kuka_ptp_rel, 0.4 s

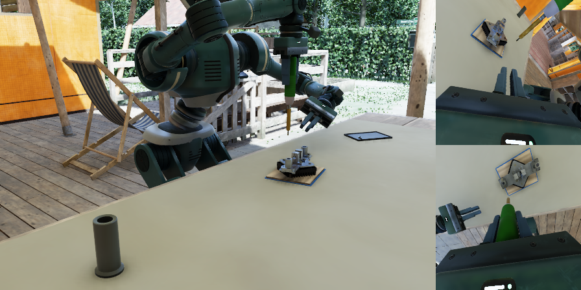R joints 111 17 -84 99 -69 98 84, 382 -7 255, 1 0 -100, 1 -100 0, 32. L joints 20 65 -35 118 -54 51 -40, 362 133 91, 3 -93 -37, -84 -23 50, 9. Torso joints 290. Base. Camera 1005 -1003 379, -65 71 -26, 74 67 -1

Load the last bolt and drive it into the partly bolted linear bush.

R: PTP_REL {A1 -0.85, A2 9.95, A3 -1.62, A4 0.13, A5 -1.89, A6 1.57, A7 -10.05}
R: GRIP(0.0)
L: PTP_REL {A1 10.74, A2 6.21, A3 -6.00, A4 -3.08, A5 -3.52, A6 6.96, A7 39.17}
L: GRIP(9.7)
